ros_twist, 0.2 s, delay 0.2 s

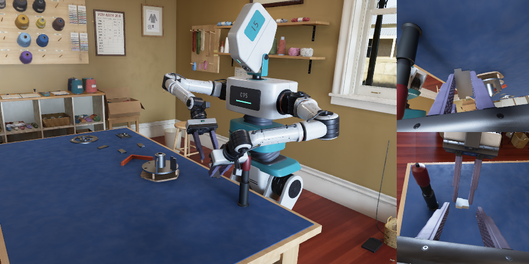R 439 121 195, 18 69 -70, 97 -26 0, 58. L 453 181 144, -19 -68 -71, 96 -26 0, 32. Base. Camera 1215 1081 622, -58 -78 -26, -81 59 3

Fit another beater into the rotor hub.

right_twist: {linear: {x: 0.006, y: 0.044, z: -0.046}, angular: {x: 0.00, y: 0.00, z: 0.00}}
right_gripper: {position: 0.058}
left_twist: {linear: {x: 0.000, y: 0.000, z: 0.000}, angular: {x: 0.00, y: 0.00, z: 0.00}}
left_gripper: {position: 0.022}
cmd_vel: {linear: {x: 0.000, y: 0.000}, angular: {z: 0.00}}
